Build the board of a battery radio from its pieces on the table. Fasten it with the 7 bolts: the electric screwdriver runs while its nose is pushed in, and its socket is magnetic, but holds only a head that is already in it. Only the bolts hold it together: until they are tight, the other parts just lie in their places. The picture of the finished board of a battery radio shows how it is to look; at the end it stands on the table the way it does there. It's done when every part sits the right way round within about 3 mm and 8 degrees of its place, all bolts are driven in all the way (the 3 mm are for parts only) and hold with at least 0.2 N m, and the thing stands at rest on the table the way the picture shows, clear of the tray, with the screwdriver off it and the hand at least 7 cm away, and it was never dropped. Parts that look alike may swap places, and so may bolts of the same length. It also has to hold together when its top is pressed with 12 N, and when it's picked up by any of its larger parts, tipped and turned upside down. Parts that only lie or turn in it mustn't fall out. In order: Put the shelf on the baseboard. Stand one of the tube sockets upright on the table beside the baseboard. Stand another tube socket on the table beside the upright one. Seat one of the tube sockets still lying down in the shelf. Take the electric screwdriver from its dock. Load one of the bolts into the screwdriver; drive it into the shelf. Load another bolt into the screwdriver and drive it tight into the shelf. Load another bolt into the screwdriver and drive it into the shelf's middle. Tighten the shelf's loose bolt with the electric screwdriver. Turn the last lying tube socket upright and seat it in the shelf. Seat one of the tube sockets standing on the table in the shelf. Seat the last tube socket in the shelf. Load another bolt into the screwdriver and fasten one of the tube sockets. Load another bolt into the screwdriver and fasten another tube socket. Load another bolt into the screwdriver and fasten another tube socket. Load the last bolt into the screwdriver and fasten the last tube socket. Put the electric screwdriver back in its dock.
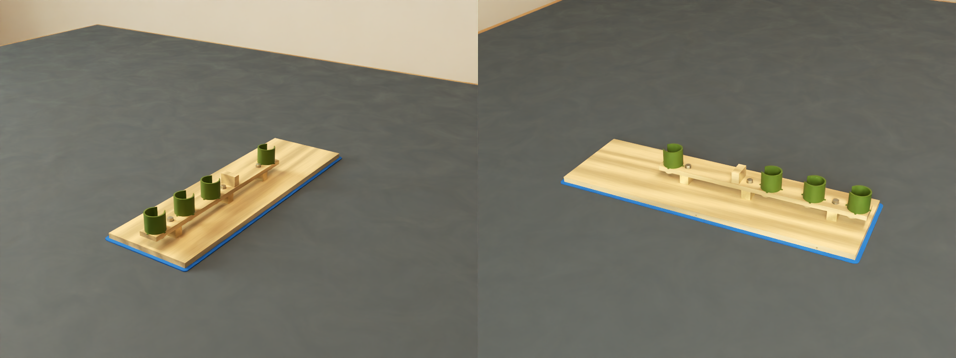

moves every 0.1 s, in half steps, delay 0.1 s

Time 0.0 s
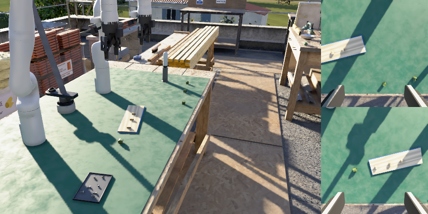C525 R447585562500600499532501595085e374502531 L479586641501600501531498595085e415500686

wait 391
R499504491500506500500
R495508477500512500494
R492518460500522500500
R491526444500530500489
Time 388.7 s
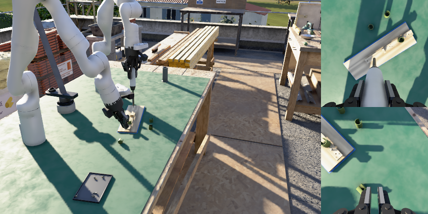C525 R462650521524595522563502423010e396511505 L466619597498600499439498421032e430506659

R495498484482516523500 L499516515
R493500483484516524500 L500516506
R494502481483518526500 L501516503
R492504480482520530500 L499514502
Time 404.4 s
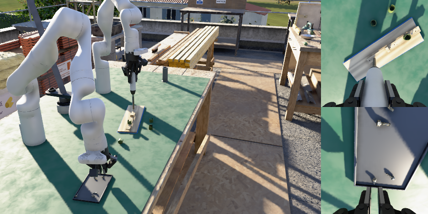C525 R447668467502594535400501503010e427538491 L466625599499600499439498421032e430507658

L500502500
L499506502
L500508500
L500508500
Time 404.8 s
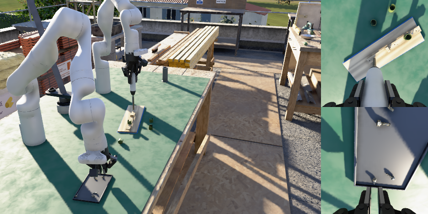C525 R447668467502594535400501503010e427538491 L466626599499600499439498421032e431507658

hold
hold
hold
hold
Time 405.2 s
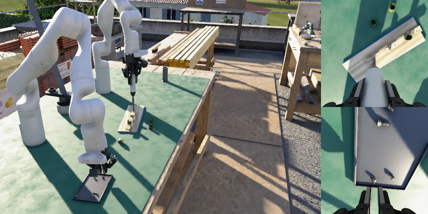C525 R447668467502594535400501503010e427538491 L466627599499600499439498421032e431507657

hold
hold
hold
hold
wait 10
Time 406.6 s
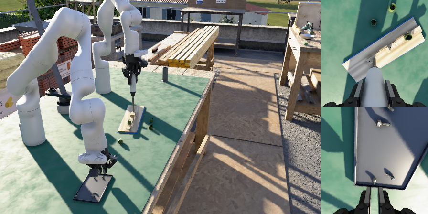C525 R447668467502594535400501503010e427538491 L466627599499600499439498421032e431507657

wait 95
L501500498
hold
L501502498
L501502498
L498504499
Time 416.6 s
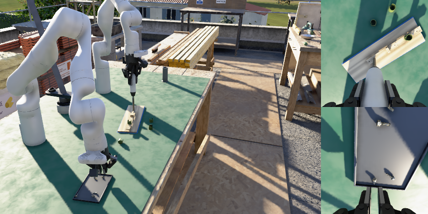C525 R447668467502594535400501503010e427538491 L466627599499600499439498421032e431507657

L498504499
L500504500
L500504500
hold
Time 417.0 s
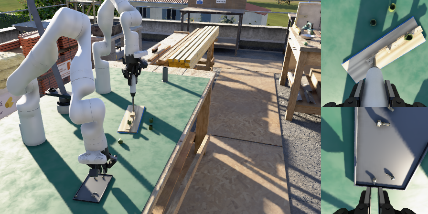C525 R447668467502594535400501503010e427538491 L466628599499600499439498421032e431508657

hold
hold
hold
hold
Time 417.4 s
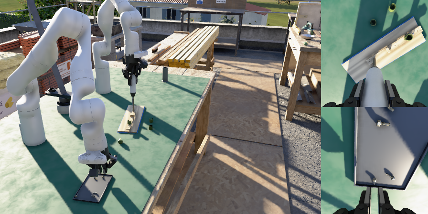C525 R447668467502594535400501503010e427538491 L466628599499600499439498421032e431508657

hold
hold
hold
hold
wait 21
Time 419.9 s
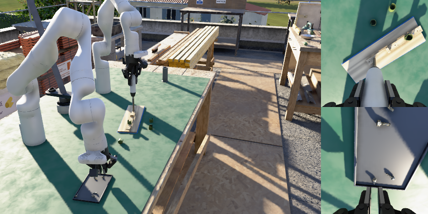C525 R447668467502594535400501503010e427538491 L466628599499600499439498421032e431508657

hold
hold
hold
hold
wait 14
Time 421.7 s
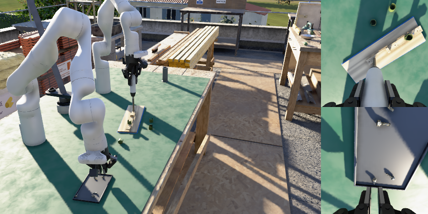C525 R447668467502594535400501503010e427538491 L466628599499600499439498421032e431508657

hold
hold
hold
hold
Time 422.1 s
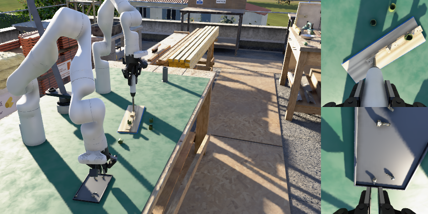C525 R447668467502594535400501503010e427538491 L466628599499600499439498421032e431508657

hold
hold
hold
hold
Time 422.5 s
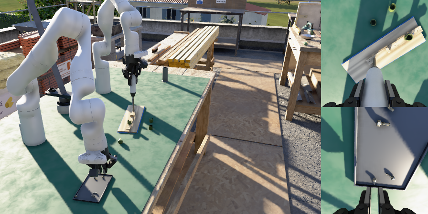C525 R447668467502594535400501503010e427538491 L466628599499600499439498421032e431508657

hold
hold
hold
hold
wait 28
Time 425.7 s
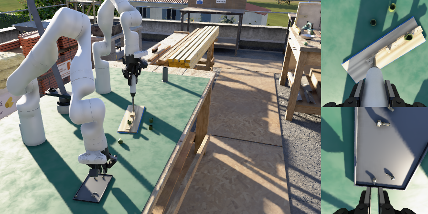C525 R447668467502594535400501503010e427538491 L466628599499600499439498421032e431508657

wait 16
L500504500
L502504501
L504504501
hold
hold
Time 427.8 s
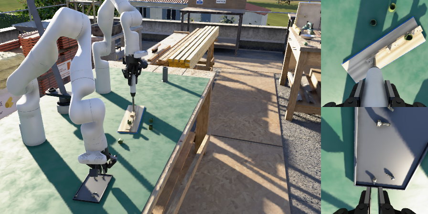C525 R447668467502594535400501503010e427538491 L467628599498600499439498421032e432508656

hold
hold
L500502500
hold
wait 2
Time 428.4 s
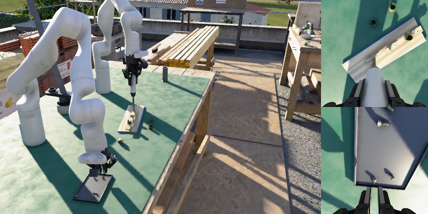C525 R447668467502594535400501503010e427538491 L466628599498600499439498421032e432508656

hold
hold
hold
hold
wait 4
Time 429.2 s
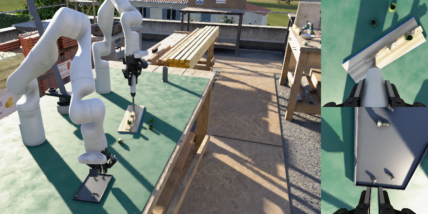C525 R447668467502594535400501503010e427538491 L466628599498600499439498421032e432508656

hold
hold
hold
hold
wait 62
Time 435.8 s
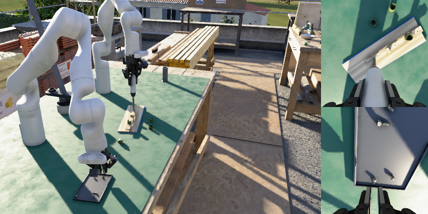C525 R447668467502594535400501503010e427538491 L467628599498600499439498421032e432508656

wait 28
L501502498
L499502497
L499502496
L497502495
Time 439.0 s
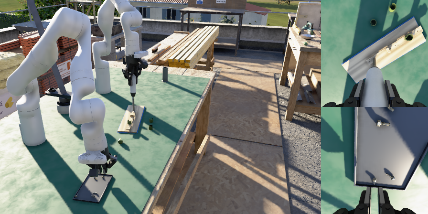C525 R447668467502594535400501503010e427538491 L466628598499600499439499421032e432508656

hold
L499502497
hold
L500502500
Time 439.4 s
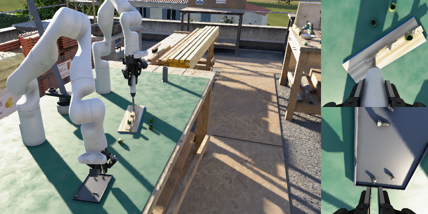C525 R447668467502594535400501503010e427538491 L466628598499600500439499421032e432508656

hold
hold
hold
hold
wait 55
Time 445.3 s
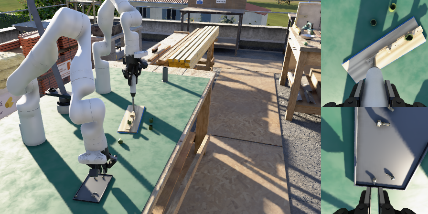C525 R447668467502594535400501503010e427538491 L466628598499600499439499421032e432508656

hold
hold
hold
hold
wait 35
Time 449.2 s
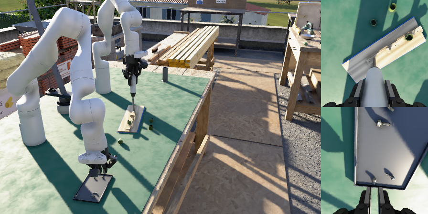C525 R447668467502594535400501503010e427538491 L466628598499600499439499421032e432508656

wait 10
L501504498
L501506498
hold
L500506500
L500506500498502499500
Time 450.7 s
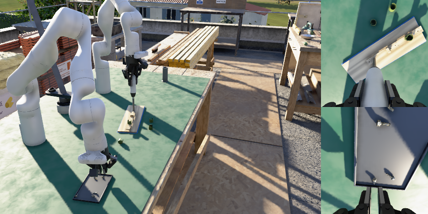C525 R447668467502594535400501503010e427538491 L466628598498600499439499421032e432508656

hold
L499506497
hold
L501508498
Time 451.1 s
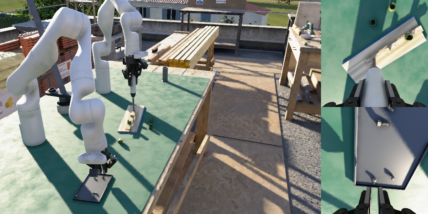C525 R447668467502594535400501503010e427538491 L466628598498600500439499421032e432508656

hold
hold
hold
hold
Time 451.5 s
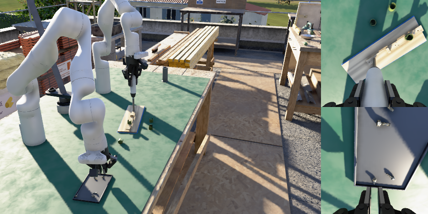C525 R447668467502594535400501503010e427538491 L467629598498600500439499421032e432508656

L498508499498502499500
hold
hold
hold
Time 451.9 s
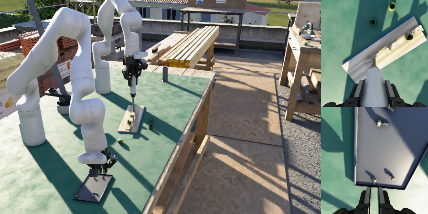C525 R447668467502594535400501503010e427538491 L466629598499600499438499422032e432508656

hold
L501508498
hold
hold
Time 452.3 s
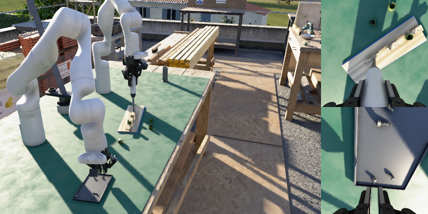C525 R447668467502594535400501503010e427538491 L466629598498600500438499422032e432508655

hold
hold
L500508500498502499500
hold
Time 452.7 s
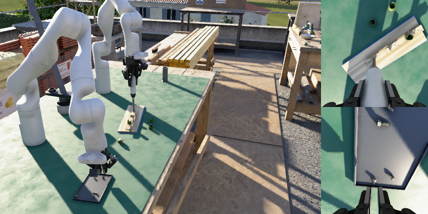C525 R447668467502594535400501503010e427538491 L466629598498600500438499422032e432508655

hold
hold
hold
hold
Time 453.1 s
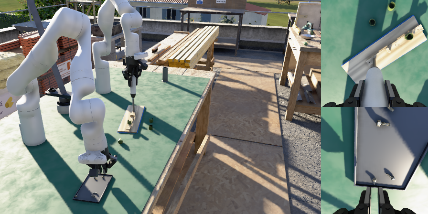C525 R447668467502594535400501503010e427538491 L466629598498600499437499422032e432508655

L498508499
hold
hold
hold
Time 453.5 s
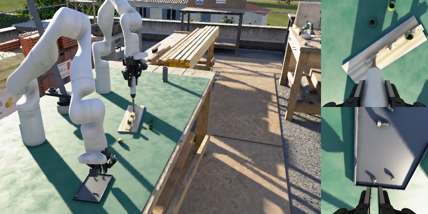C525 R447668467502594535400501503010e427538491 L466630598499600499437499422032e432508655

L501508498
hold
L500508500498502499500
hold
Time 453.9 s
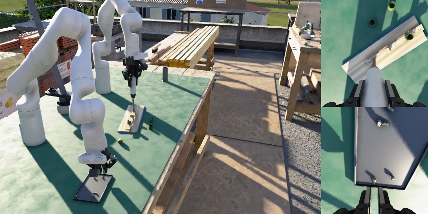C525 R447668467502594535400501503010e427538491 L466630598499600500437499422032e432508655

hold
L500498500500500500500
hold
L500502500500500500500
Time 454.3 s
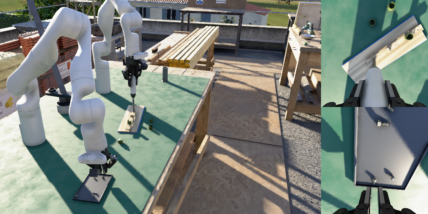C525 R447668467502594535400501503010e427538491 L466629598498600499437499422032e432508656

hold
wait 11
L500500500
L500500500500498500500
L500500500500494500500
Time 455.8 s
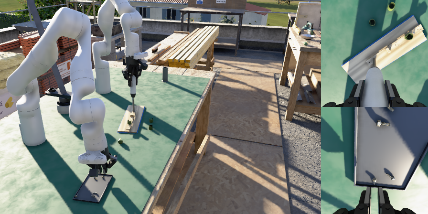C525 R447668467502594535400501503010e427538491 L467629598498600500437499422032e432508656

L500500500500492500500
hold
hold
hold
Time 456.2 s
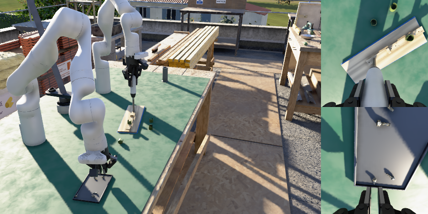C525 R447668467502594535400501503010e427538491 L467629598498600499440499420032e432508655

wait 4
L500498500
hold
L500496500
L501494498
L501492498
L500490500
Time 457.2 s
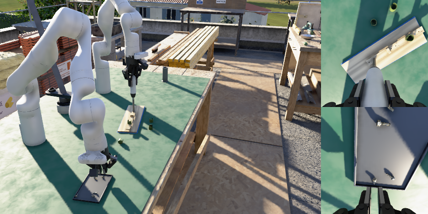C525 R447668467502594535400501503010e427538491 L467629598498600499440499420032e432508655

L500490500
L500492500
hold
hold
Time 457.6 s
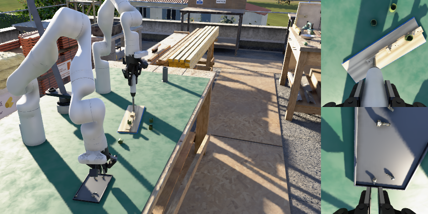C525 R447668467502594535400501503010e427538491 L466627598498600499440499420032e432508656

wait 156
R499502502
R499506502
R499510502
R499510502
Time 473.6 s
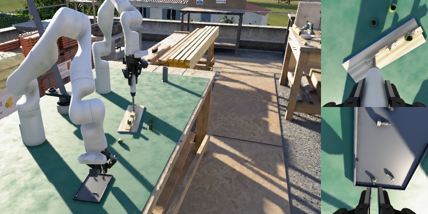C525 R447669467502594535400501503010e427539491 L467627598498600499440499420032e432508656

R500510500
R500510500
R500512500
R500510500
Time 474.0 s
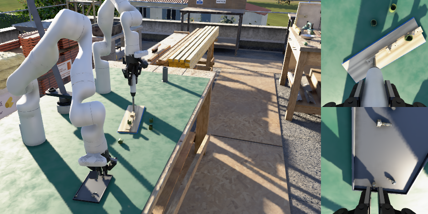C525 R447671467502594535400501503010e428540490 L467627598498600499440499420032e432508656

R500506500
R500500500
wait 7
R500500500500500500490
hold
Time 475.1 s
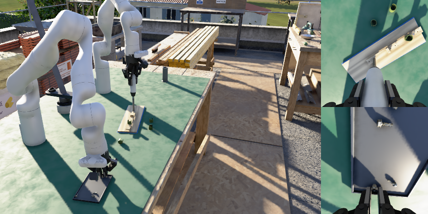C525 R447671467502594535400501503010e428540490 L467627598498600499440499420032e432508656

hold
hold
R500502500
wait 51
R500500500
R498494499 L500492500
R498486499 L501482498
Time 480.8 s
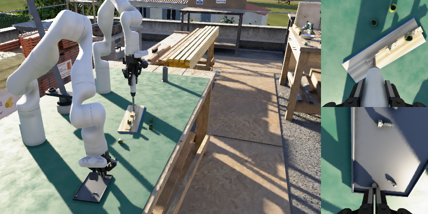C525 R447671467502594535400501503002e428540490 L466627598498600500440499420032e432508656

R501476504500494500500 L502466494
R503470511500486500500 L502452488
R507468523500474500500 L503436473
R509472530500464500500 L503424459
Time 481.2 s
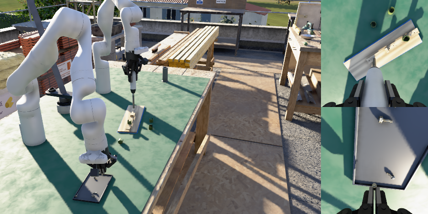C525 R447666468499594535400501496002e426536494 L467619596499600499440498420032e430507658

R511482542501452503500 L506420445
R512488546499444502500 L508424433500502500500
R513492551500442500500 L509442421
R513490551500442500500 L511462411
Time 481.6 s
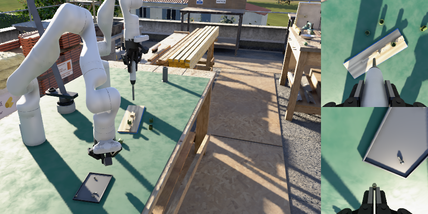C525 R449663478487594532408501461002e428535501 L468603584499600499440498420032e432510651

R511490548500442500500 L514484401
R513492551500440500500 L515496393
R513490549500442500500 L512506401
R513488551499442502500 L510508413498502499500
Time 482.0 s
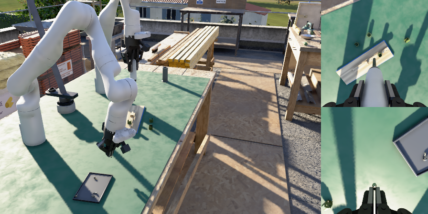C525 R452661488475594524433501426002e430533510 L471600563498600500440499420032e439522632

R513488551499442502500 L509506435
R515490551500440500500e504494556 L503506459
R515492549500440500500 L503504480
R514492547500442500500
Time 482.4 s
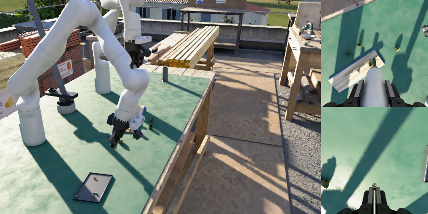C525 R455658498467594511471501404002e430531521 L472601551498600499439498421032e441530623

R512492546498444499500
R512490546499444496500
R513492544502448488500
R512492540504454480500
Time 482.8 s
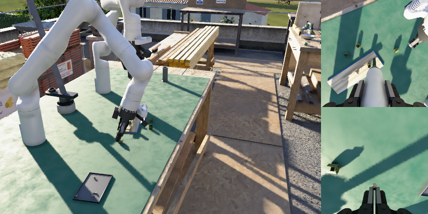C525 R457656508467594497513501401002e427527530 L472601551499600499439498421032e441529623

R513492538508458471500
R512494534512464464500
R511494529517470461500
R508494526520474465500
